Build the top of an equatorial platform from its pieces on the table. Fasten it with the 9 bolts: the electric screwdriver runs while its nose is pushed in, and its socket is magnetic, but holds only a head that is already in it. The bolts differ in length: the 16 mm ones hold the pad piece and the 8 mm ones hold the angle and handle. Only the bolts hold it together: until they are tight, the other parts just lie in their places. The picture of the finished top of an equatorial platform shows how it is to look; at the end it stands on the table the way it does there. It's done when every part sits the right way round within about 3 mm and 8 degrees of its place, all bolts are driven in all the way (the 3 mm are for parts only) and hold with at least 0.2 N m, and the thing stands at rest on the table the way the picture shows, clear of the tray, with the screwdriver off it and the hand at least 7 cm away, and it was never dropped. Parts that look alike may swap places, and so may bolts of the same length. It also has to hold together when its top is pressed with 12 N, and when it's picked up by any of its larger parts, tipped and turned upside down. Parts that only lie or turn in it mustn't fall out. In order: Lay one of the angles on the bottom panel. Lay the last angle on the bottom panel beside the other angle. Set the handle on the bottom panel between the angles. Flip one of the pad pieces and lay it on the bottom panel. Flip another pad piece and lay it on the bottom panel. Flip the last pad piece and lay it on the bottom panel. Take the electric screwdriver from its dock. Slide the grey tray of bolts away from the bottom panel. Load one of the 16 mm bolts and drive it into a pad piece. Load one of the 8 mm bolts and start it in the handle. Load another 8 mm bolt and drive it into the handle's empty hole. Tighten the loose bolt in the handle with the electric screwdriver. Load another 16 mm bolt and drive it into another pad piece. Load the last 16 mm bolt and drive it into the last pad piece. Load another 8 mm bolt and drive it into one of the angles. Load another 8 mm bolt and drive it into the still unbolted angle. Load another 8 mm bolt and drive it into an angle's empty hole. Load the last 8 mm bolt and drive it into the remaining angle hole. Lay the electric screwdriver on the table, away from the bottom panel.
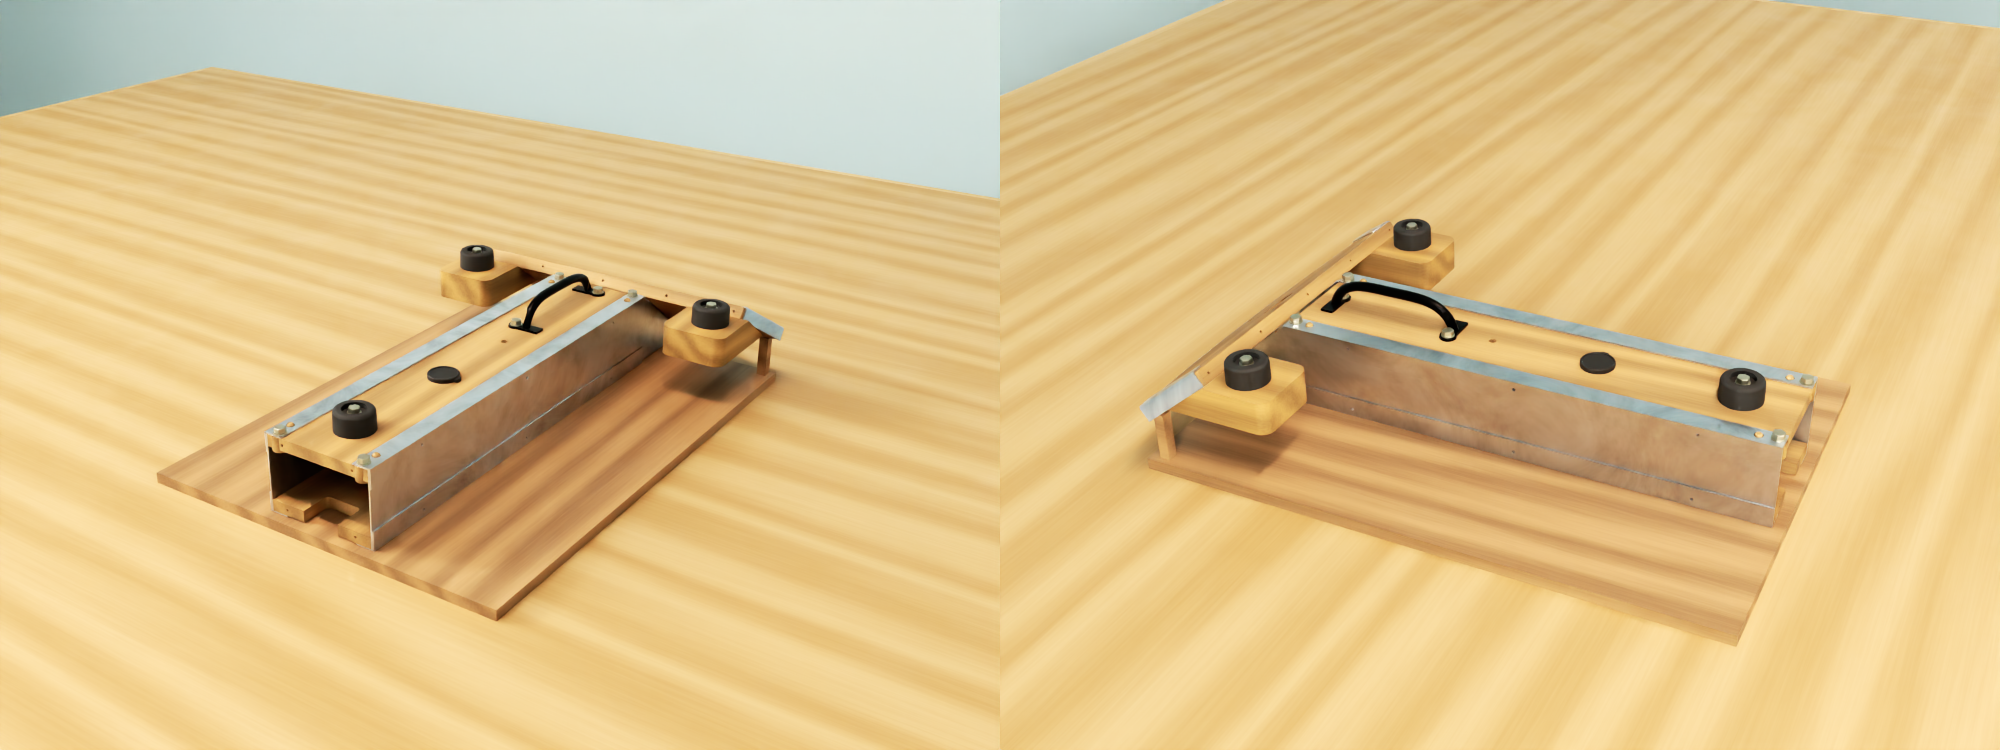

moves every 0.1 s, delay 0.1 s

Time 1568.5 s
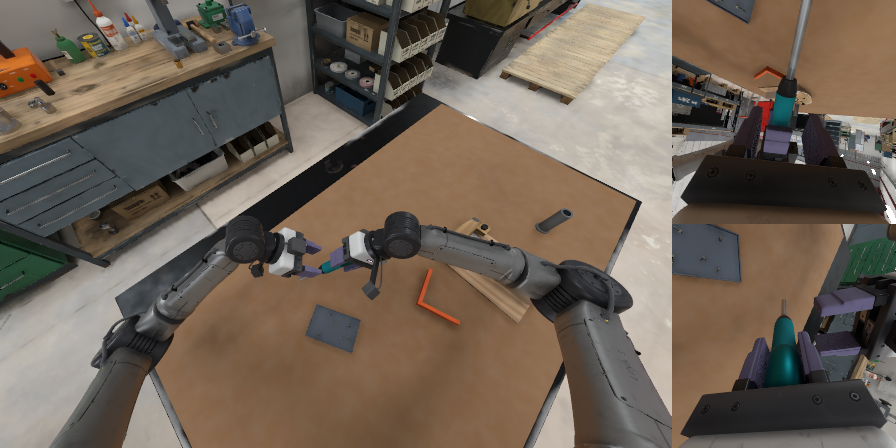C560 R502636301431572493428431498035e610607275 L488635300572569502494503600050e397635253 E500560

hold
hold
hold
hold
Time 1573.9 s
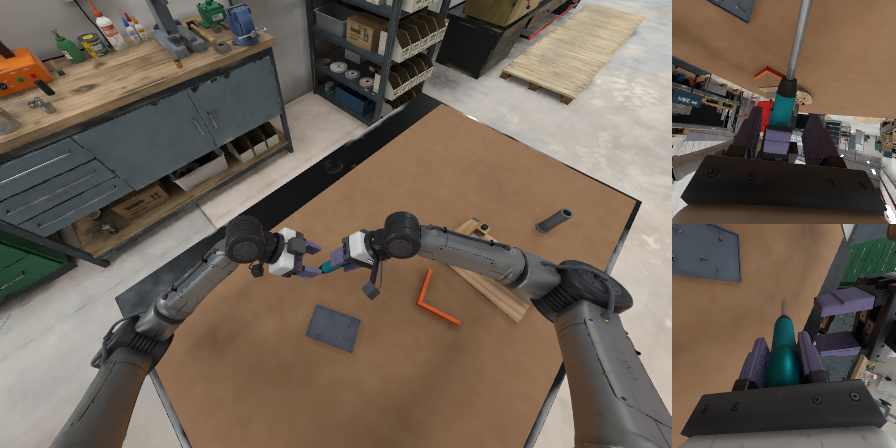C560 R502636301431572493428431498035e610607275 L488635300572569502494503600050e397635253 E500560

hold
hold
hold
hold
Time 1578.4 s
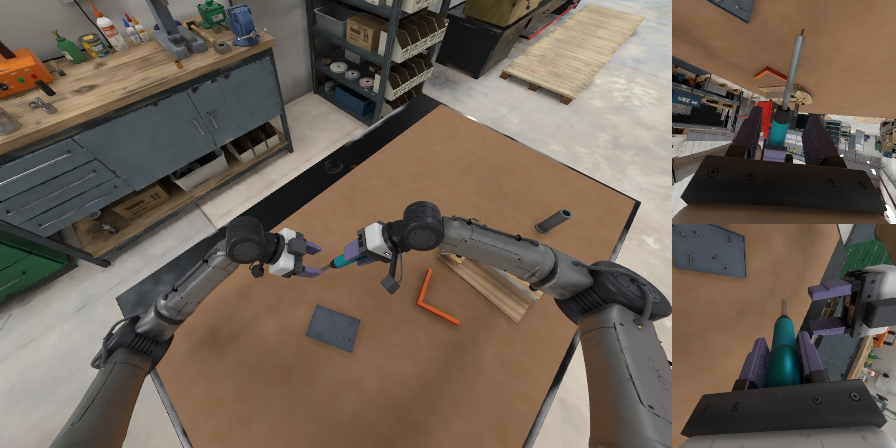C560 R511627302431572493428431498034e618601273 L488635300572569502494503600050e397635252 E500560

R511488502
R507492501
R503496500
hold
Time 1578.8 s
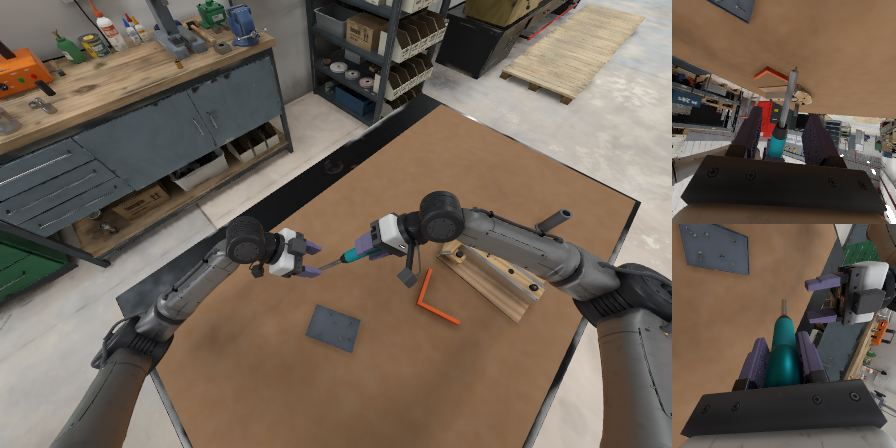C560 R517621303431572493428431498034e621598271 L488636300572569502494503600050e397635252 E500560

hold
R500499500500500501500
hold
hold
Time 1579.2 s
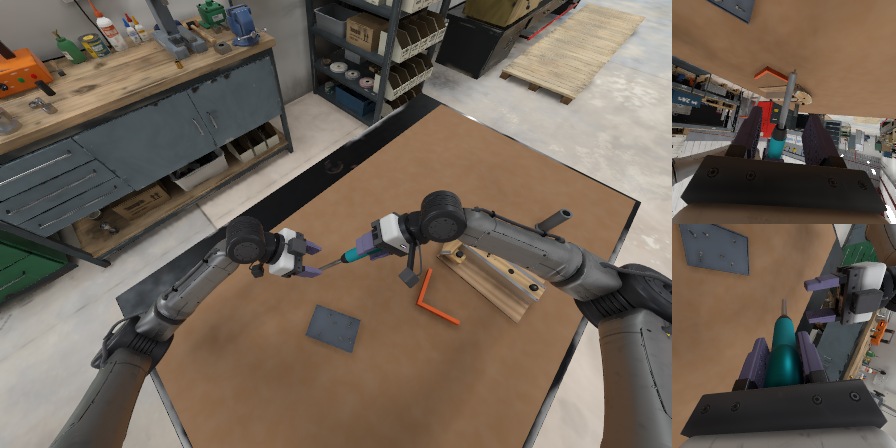C560 R517621303431572493428431498034e622598271 L488636300572569502494503600050e397636252 E500560

hold
hold
hold
hold
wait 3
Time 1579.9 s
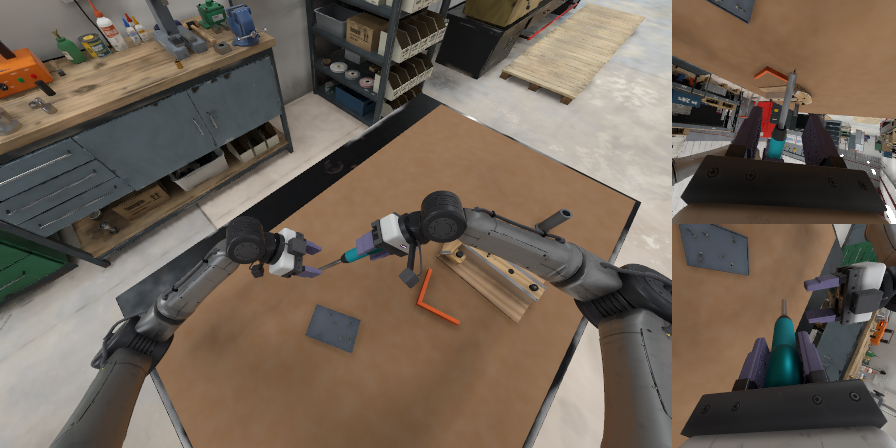C560 R517621303431572493428431498034e622598270 L488636300572569502494503600050e397635252 E500560

hold
hold
hold
hold
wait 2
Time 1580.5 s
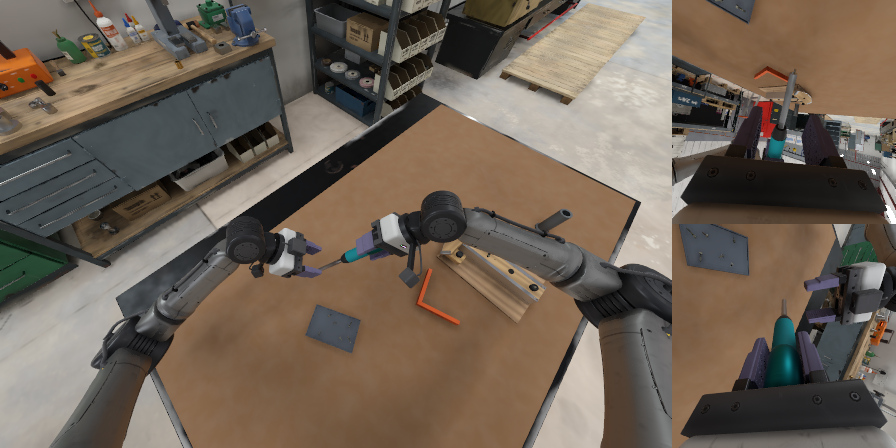C560 R517621303431572493428431498034e622598270 L488636300572569502494503600050e397636252 E500560

hold
hold
hold
hold
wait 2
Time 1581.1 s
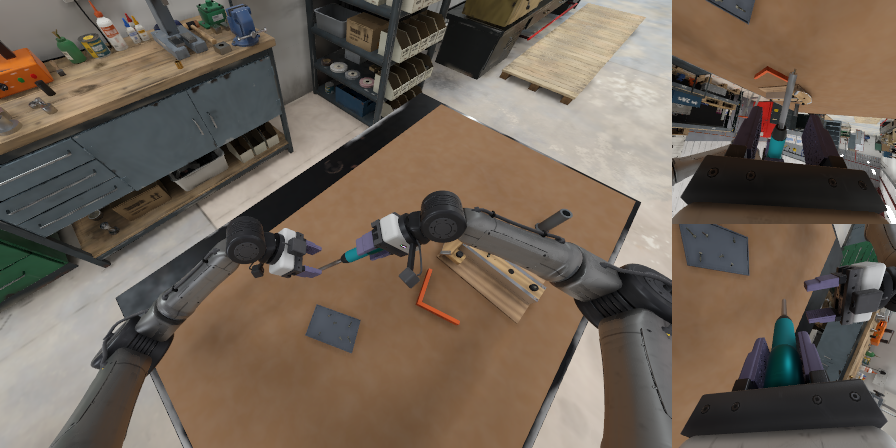C560 R517621303431572493428431498034e622598270 L488636300572569502494503600050e397635252 E500560

hold
hold
hold
hold
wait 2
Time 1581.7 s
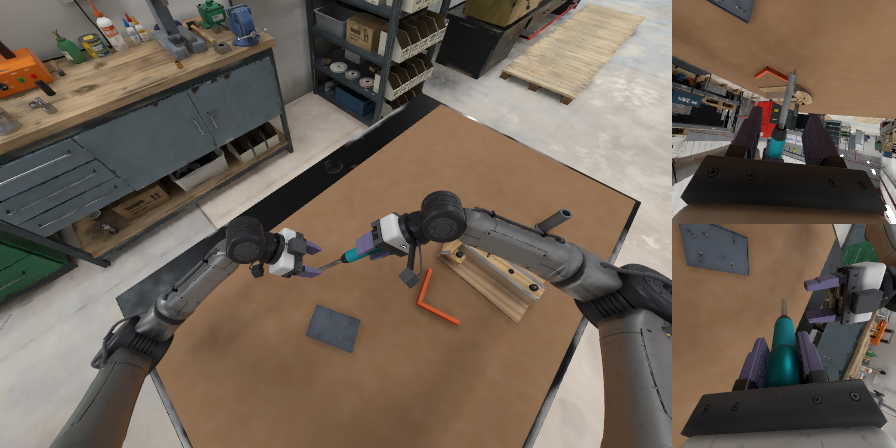C560 R517621303431572493428431498034e622598270 L488636300572569502494503600050e397635252 E500560

hold
hold
hold
hold
hold
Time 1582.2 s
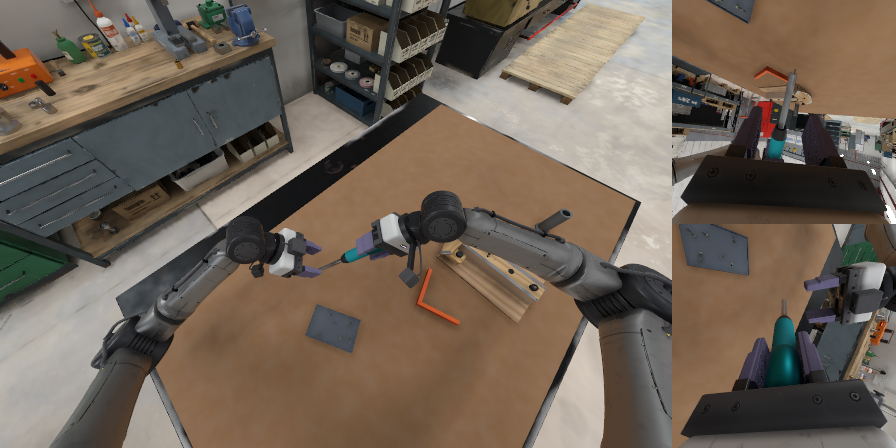C560 R517621303431572493428431498034e622598270 L488636300572569502494503600050e397635252 E500560

hold
hold
hold
hold
hold
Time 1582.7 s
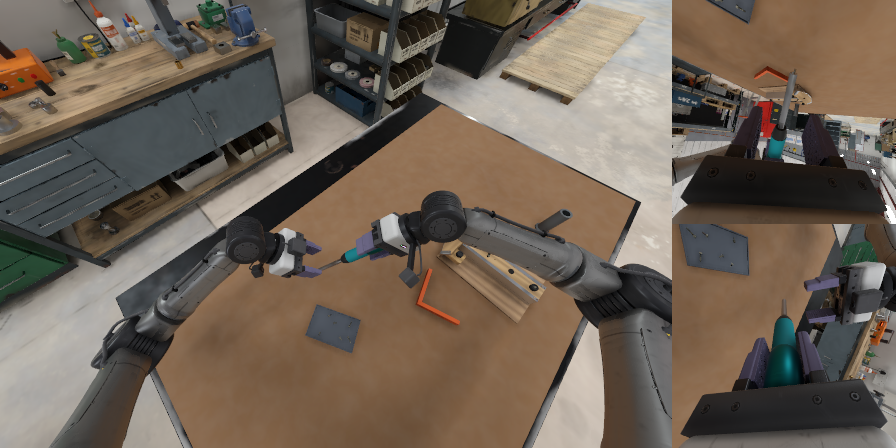C560 R517621303431572493428431498034e622598270 L488636300572569502494503600050e397635252 E500560

hold
hold
hold
hold
hold
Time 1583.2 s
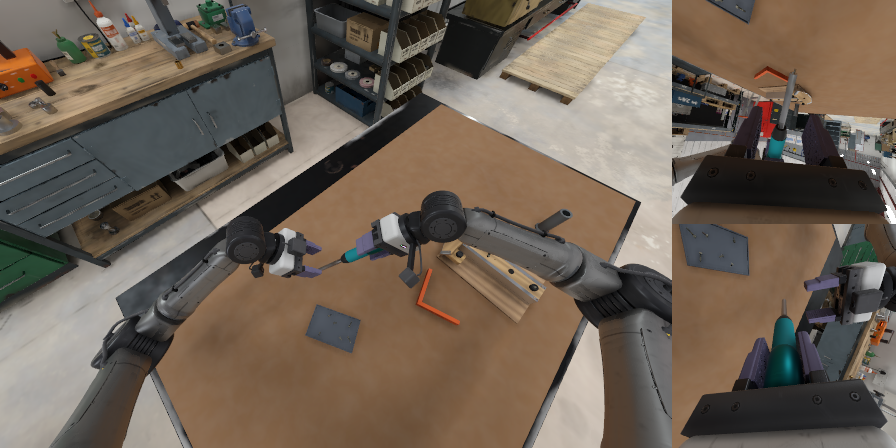C560 R517621303431572493428431498034e622598270 L488636300572569502494503600050e397635252 E500560

hold
hold
hold
hold
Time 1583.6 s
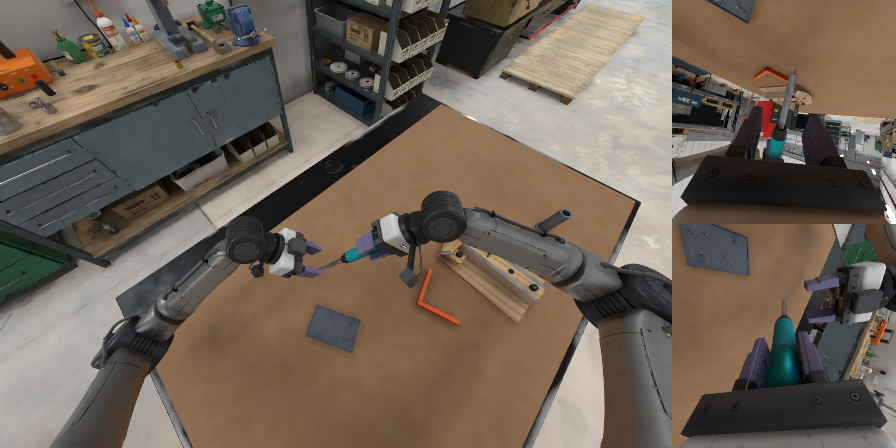C560 R517621303431572493428431498034e622598270 L488636300572569502494503600050e397635252 E500560

hold
hold
hold
hold
hold
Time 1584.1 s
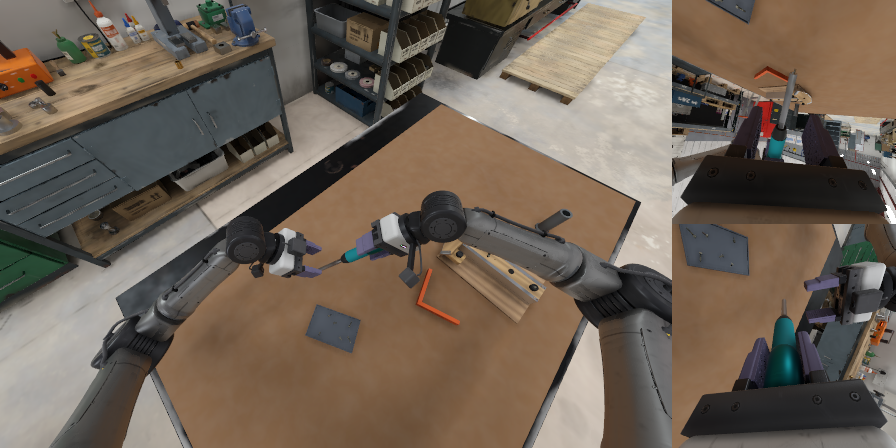C560 R517621303431572493428431498034e622598270 L488636300572569502494503600050e397635252 E500560

hold
hold
hold
hold
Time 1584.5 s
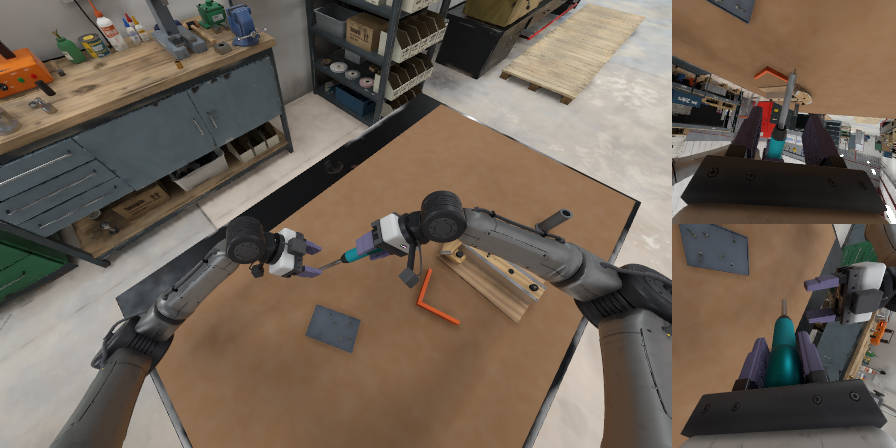C560 R517621303431572493428431498034e622598270 L488636300572569502494503600050e397635252 E500560

hold
hold
hold
hold
hold
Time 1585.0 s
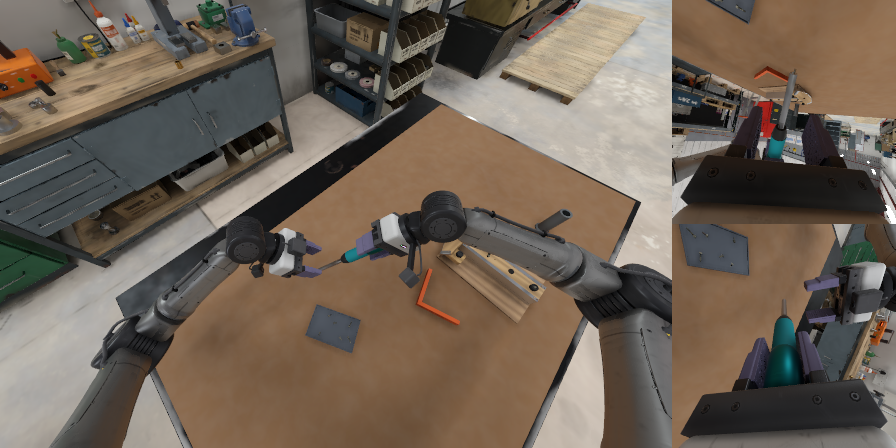C560 R517621303431572493428431498034e622598270 L488636300572569502494503600050e397635252 E500560

hold
hold
hold
hold
hold
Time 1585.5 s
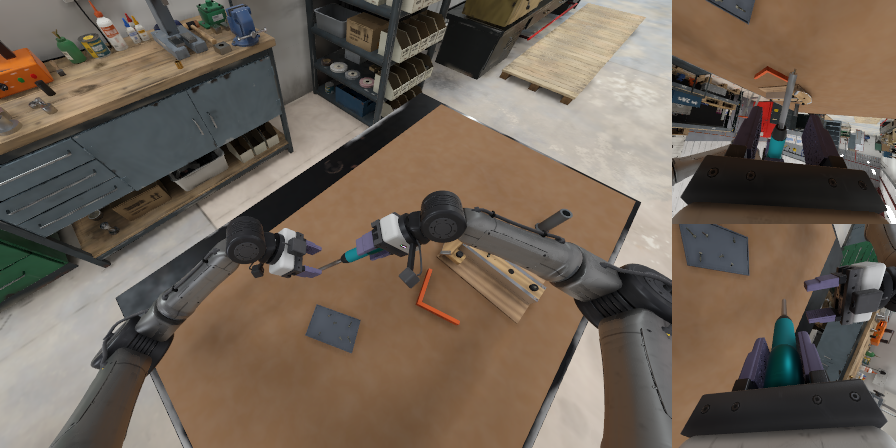C560 R517621303431572493428431498034e622598270 L488636300572569502494503600050e397635252 E500560

hold
hold
hold
hold
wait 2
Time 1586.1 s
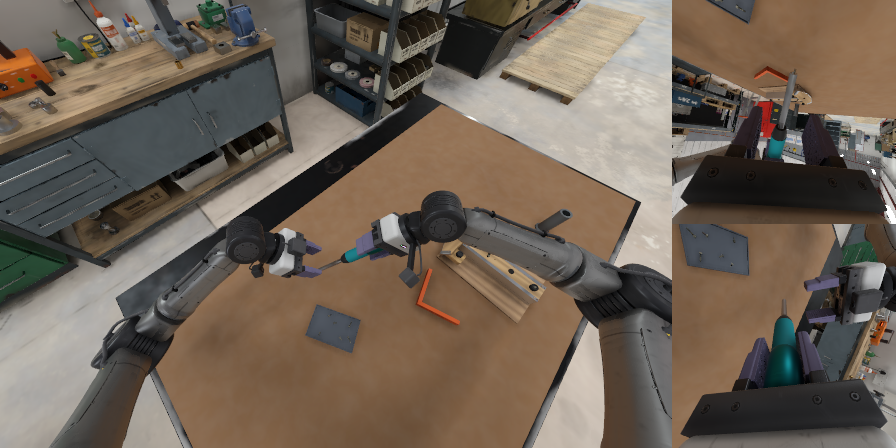C560 R517621303431572493428431498034e622598270 L488636300572569502494503600050e397635252 E500560

hold
hold
hold
hold
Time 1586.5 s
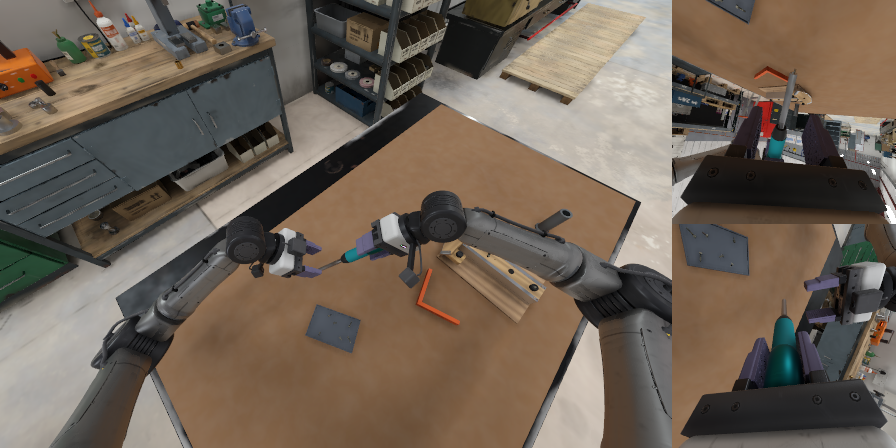C560 R517621303431572493428431498034e622598270 L488636300572569502494503600050e397635252 E500560

hold
hold
hold
hold
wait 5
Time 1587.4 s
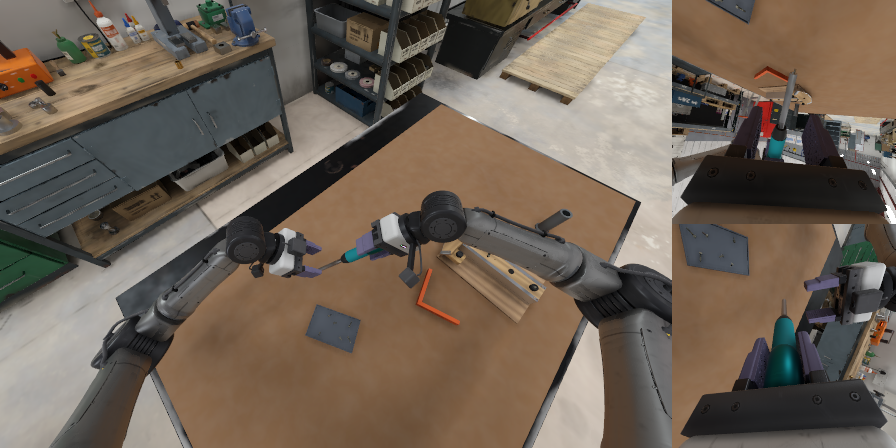C560 R517621303431572493428431498034e622598270 L488636300572569502494503600050e397635252 E500560

hold
hold
hold
hold
hold
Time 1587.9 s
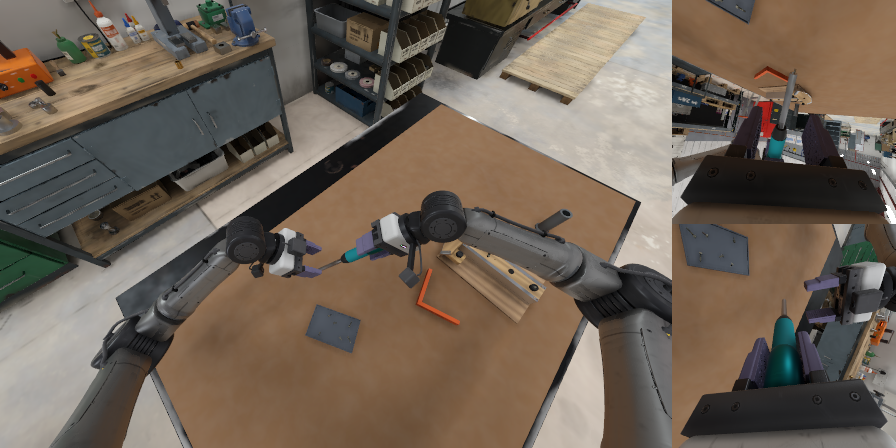C560 R517621303431572493428431498034e622598270 L488636300572569502494503600050e397635252 E500560

hold
hold
hold
hold
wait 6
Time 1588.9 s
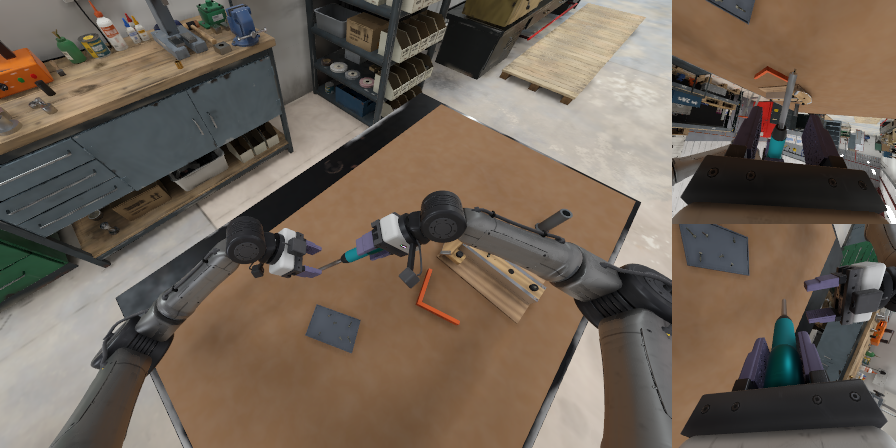C560 R517621303431572493428431498034e622598270 L488636300572569502494503600050e397635252 E500560

hold
hold
hold
hold
hold
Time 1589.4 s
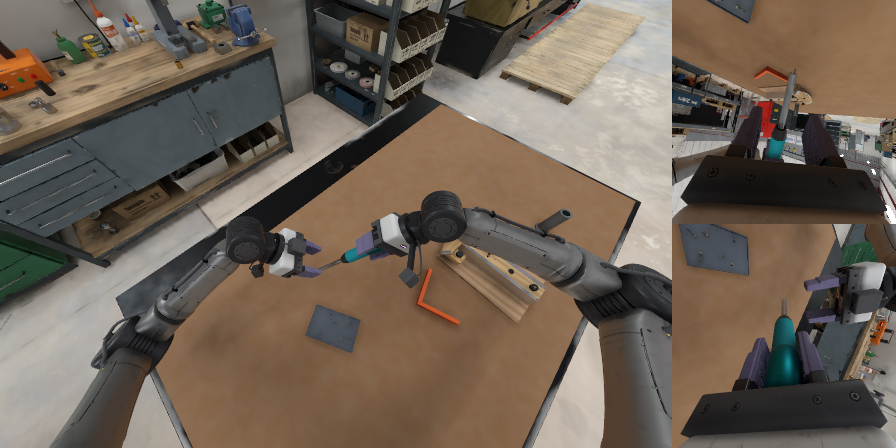C560 R517621303431572493428431498034e622598270 L488636300572569502494503600050e397635252 E500560

hold
hold
hold
hold
hold
